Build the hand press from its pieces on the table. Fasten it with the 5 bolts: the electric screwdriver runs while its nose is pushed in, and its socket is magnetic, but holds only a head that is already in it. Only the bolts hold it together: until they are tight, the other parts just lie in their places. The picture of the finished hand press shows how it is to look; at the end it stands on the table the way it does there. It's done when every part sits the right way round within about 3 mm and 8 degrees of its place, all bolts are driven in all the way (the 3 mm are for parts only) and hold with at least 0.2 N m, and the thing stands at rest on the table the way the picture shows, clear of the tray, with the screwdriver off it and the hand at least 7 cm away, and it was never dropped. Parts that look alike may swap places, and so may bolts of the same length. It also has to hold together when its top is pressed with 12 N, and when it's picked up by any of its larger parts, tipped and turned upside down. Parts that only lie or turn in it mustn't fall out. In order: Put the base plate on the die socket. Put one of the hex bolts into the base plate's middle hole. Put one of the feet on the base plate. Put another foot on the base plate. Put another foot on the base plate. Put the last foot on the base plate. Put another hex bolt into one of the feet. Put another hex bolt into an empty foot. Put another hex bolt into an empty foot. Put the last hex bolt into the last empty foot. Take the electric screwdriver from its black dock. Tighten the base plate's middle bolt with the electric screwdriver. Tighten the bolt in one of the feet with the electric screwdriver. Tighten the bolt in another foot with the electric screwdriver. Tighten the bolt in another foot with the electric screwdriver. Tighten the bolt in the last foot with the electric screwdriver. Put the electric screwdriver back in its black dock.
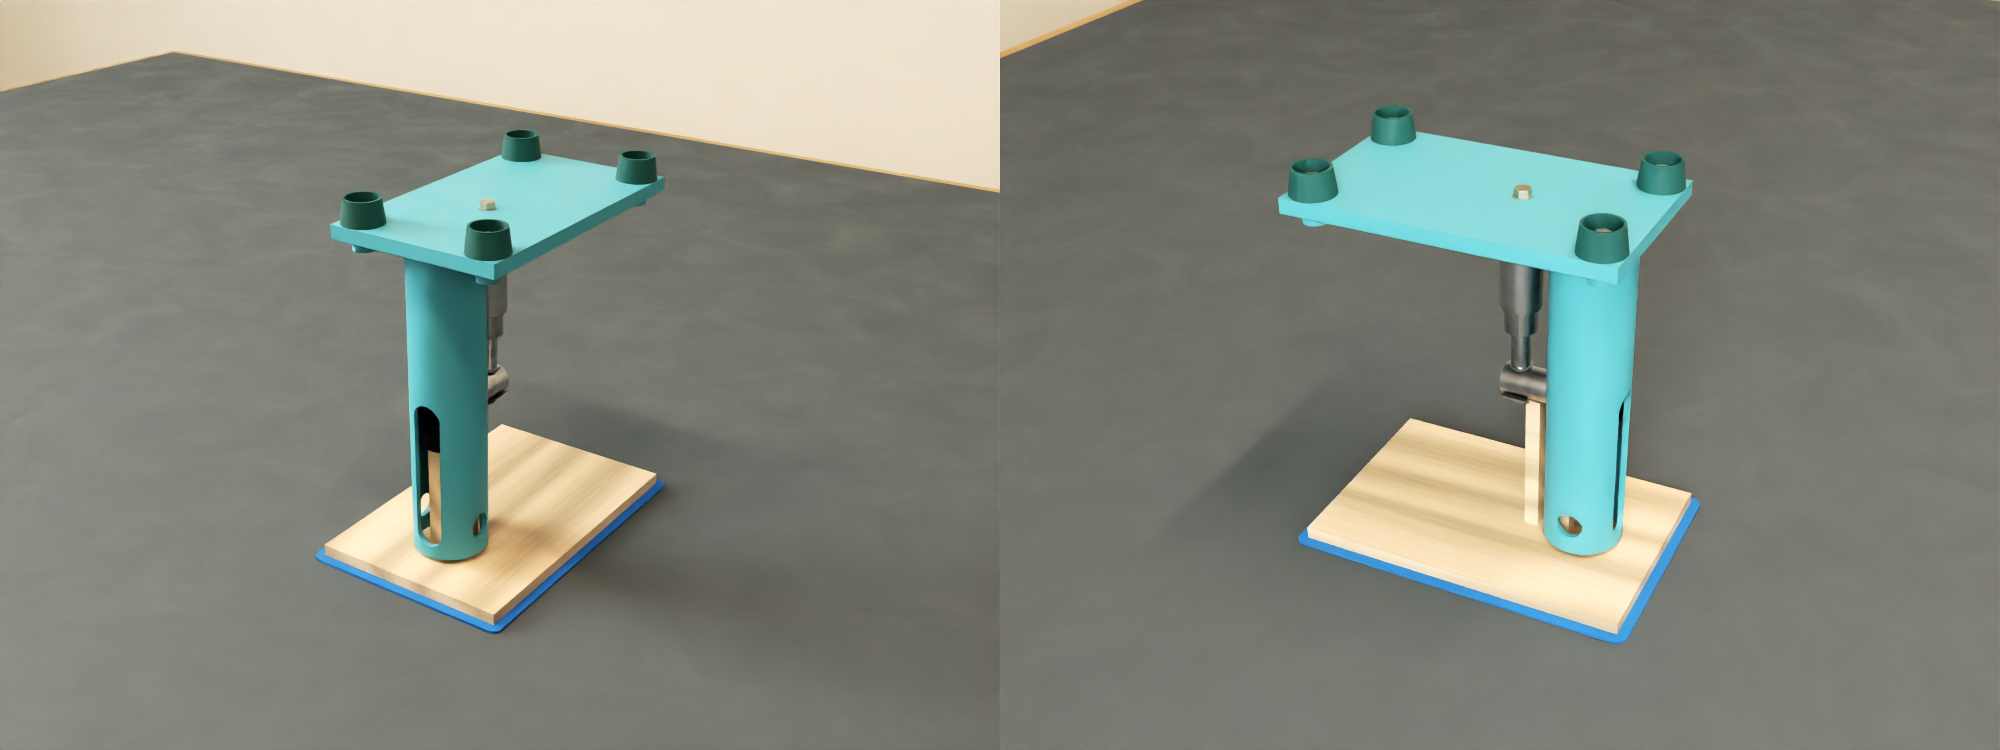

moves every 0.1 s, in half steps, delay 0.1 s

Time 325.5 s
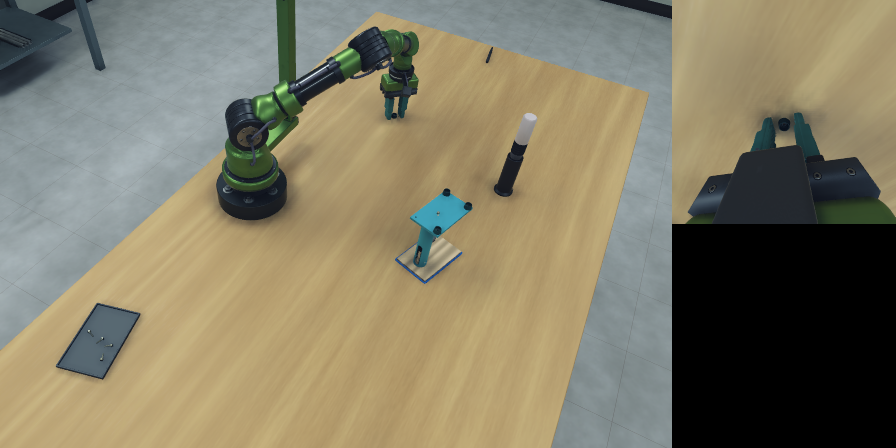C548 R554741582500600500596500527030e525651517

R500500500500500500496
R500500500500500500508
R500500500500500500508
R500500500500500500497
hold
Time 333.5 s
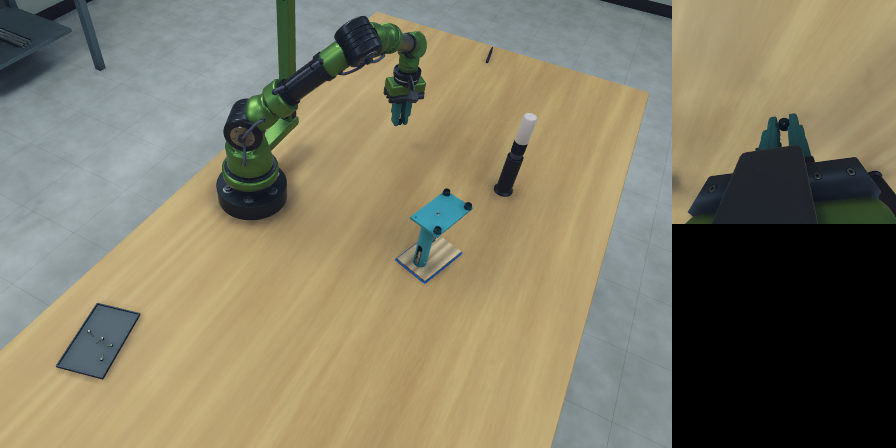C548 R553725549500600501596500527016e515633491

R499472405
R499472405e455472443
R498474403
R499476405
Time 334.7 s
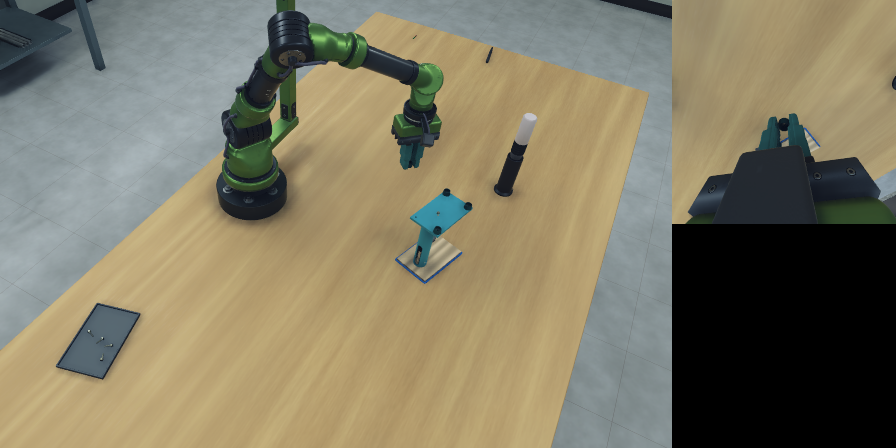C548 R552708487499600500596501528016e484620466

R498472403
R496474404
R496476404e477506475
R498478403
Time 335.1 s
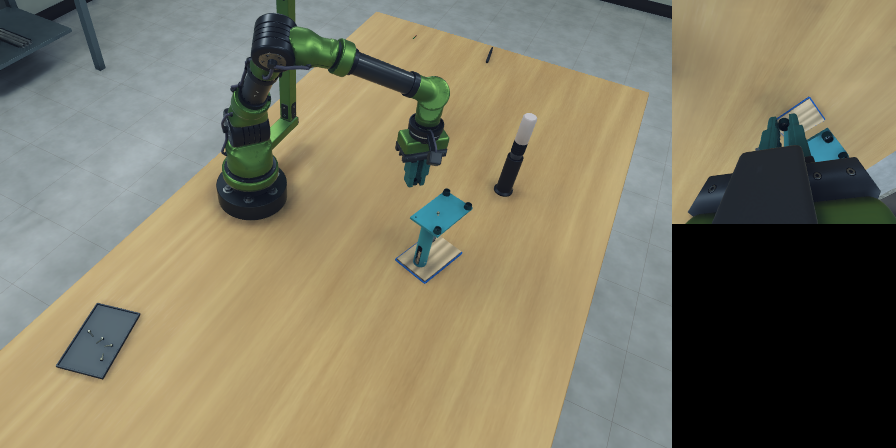C548 R552702466499600500596501527016e478620461

R499480407
R498492420
R499508438
R499518462
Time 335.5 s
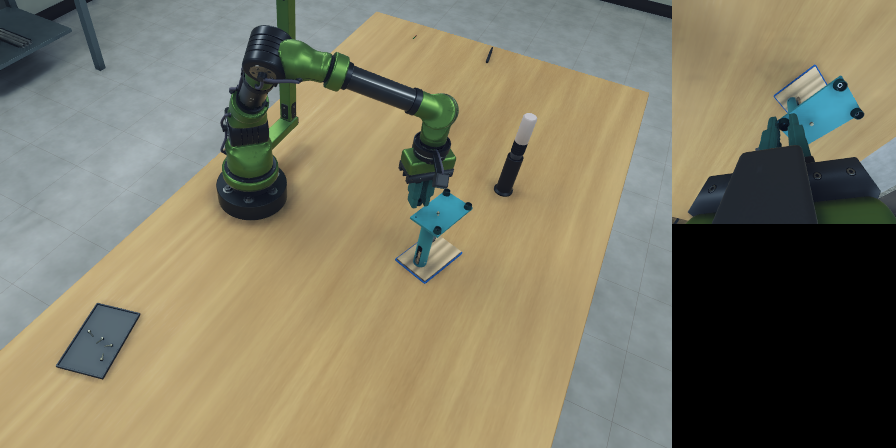C548 R551701449499600500596501527016e477623456

R500518486500500498500
R500512498
hold
hold
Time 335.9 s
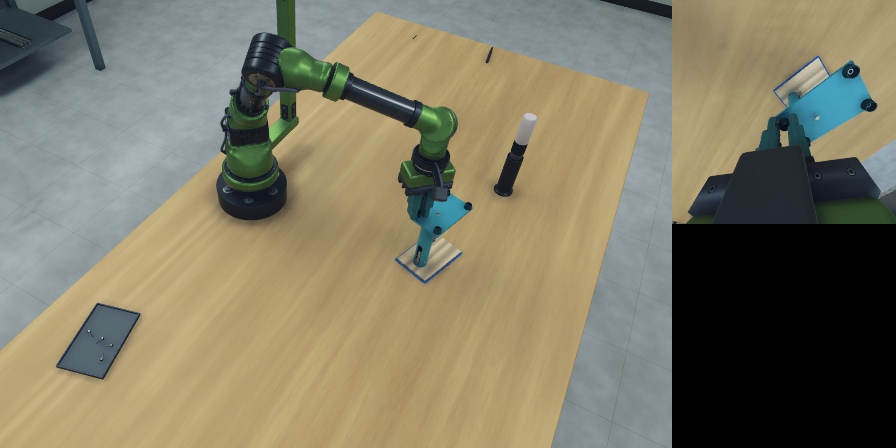C548 R551703447500600500596500527016e477623455

R500500500
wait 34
R500504500
R500508502498500500500
R498510502
R498510502498500500500
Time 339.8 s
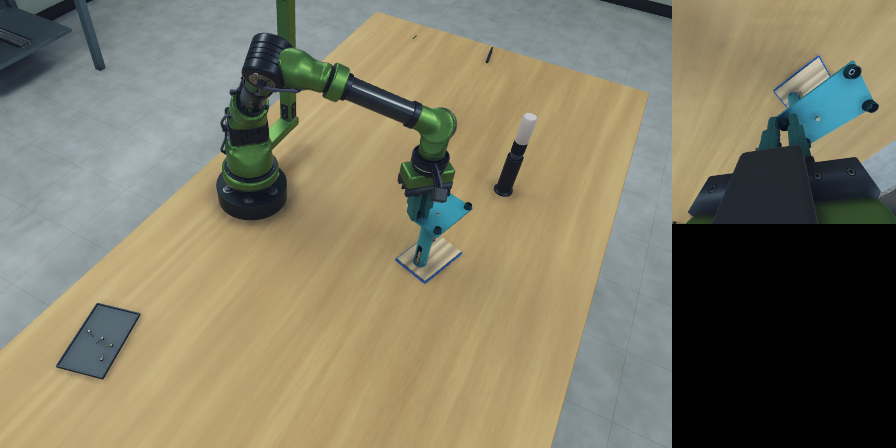C548 R551704447500600500596501527016e477623455

R498506502498500500500
hold
hold
R500500500
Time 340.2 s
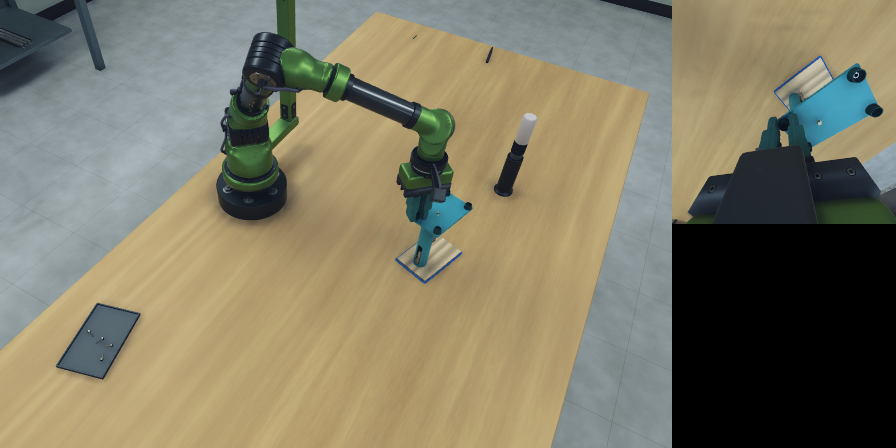C548 R551706447499600499596501527016e478623455

hold
hold
hold
hold
hold
R500500500500500500510
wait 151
R500498500
R500490500
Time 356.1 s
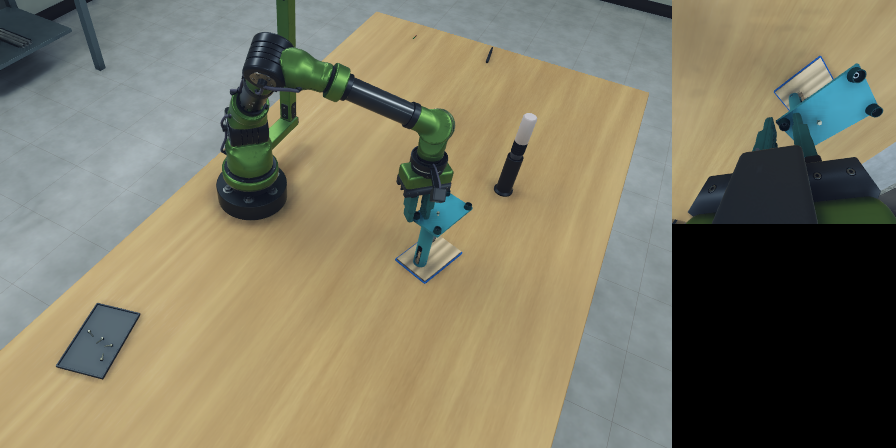C548 R551706447499600499596501527026e478623455

R498478498
R493466495502504500500
R487462492504512502497
R474476485508522503508
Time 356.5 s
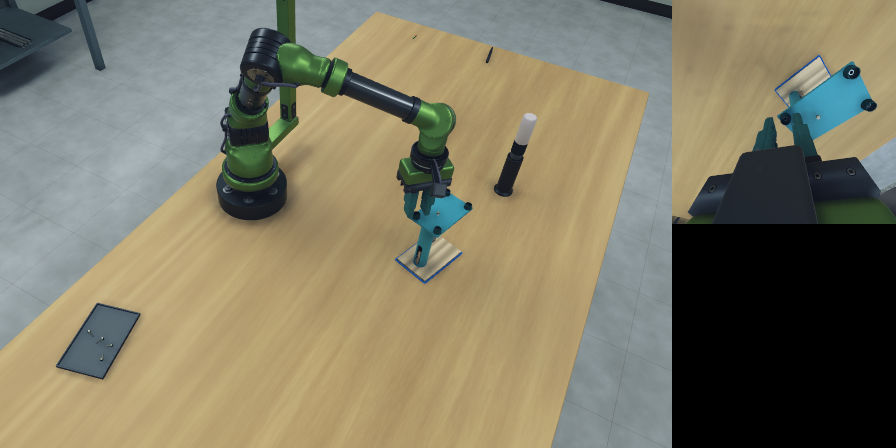C548 R550700447499600499597501525026e475621457

R463494478512528503500
R457504477514532502500
R457510477514534502497e479492509
R459512475514534502500e488488518
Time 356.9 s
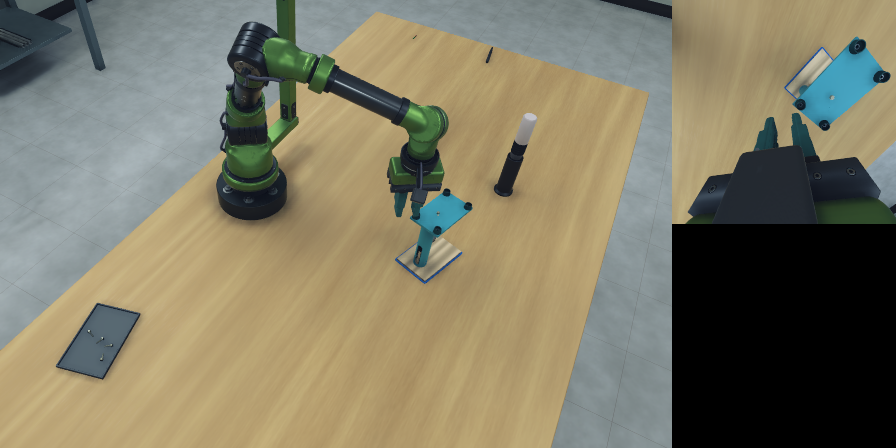C548 R542699442499600509600501504024e470620458

R458512473514534502500e492488519
R456514471512534503508e494490517
R456512471512534503500e496492517
R454510473512534503497e498492516
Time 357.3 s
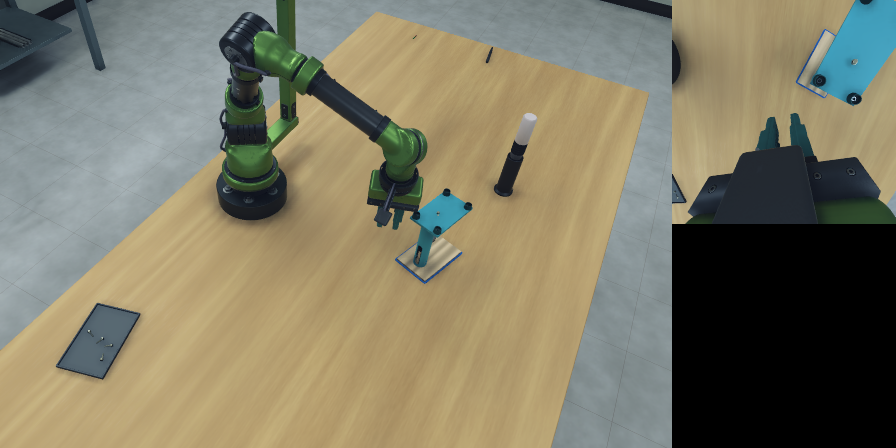C548 R532702436501598519597504478020e469618462

R455510475512534503500e498494514
R454510473512536501500
R456512471510536501500e497498504
R454512471510536501500
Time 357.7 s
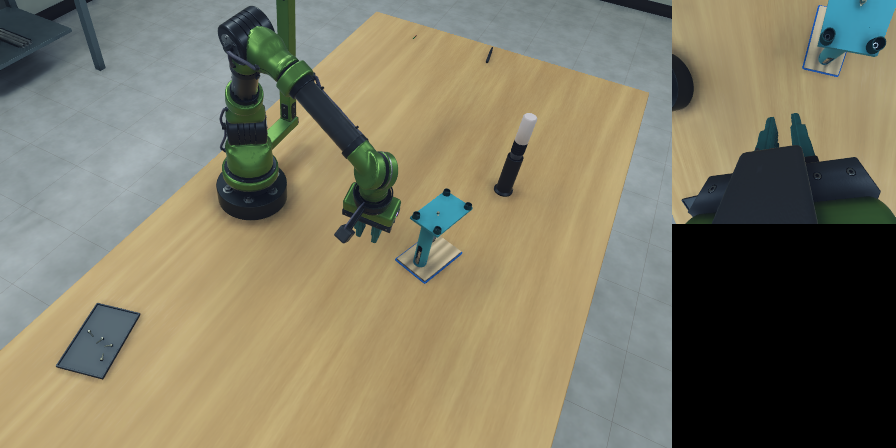C548 R523704431506596528588508453022e467617464

R456512473508534501508
R454510471508536501500e496498502
R454510471508536501497
R452510472506534501500e500498502
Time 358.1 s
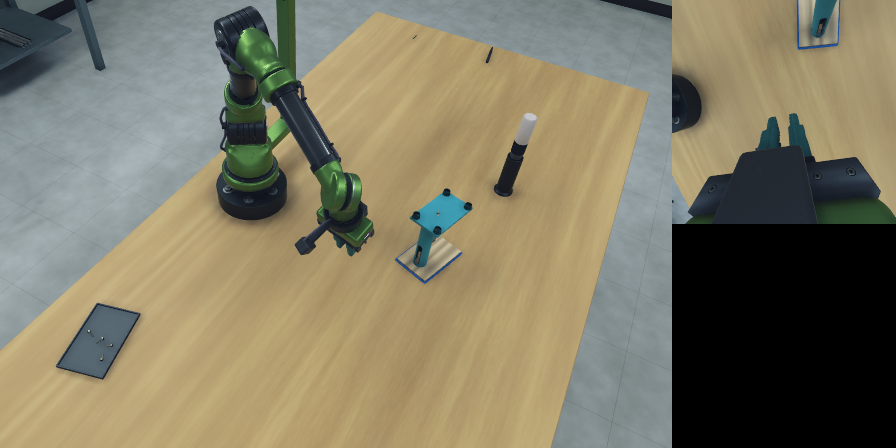C548 R513706425514594531572512432019e466616464

R450512470506536501497
R452512470506536501500
R450514470506536501497e495502495
R448512472504536500500
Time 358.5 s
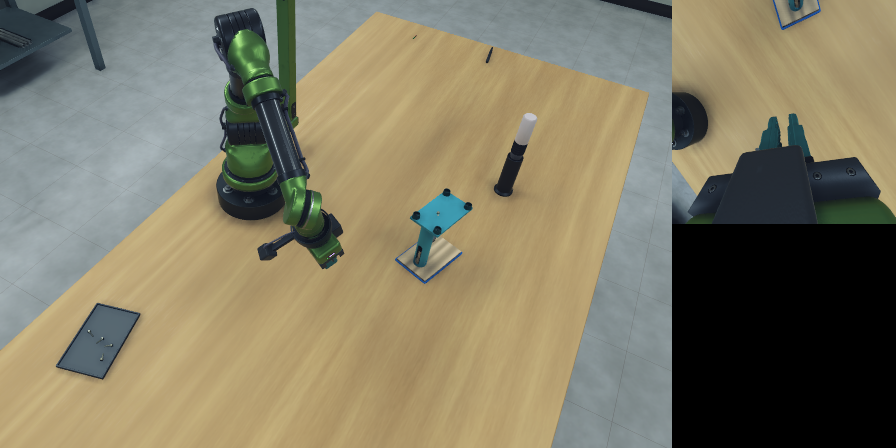C548 R502709418522593531552516416017e465617463

R448512472504536500500e498502496
R448514472504538502500
R448514472502536502508
R448512472502536502497e499504492
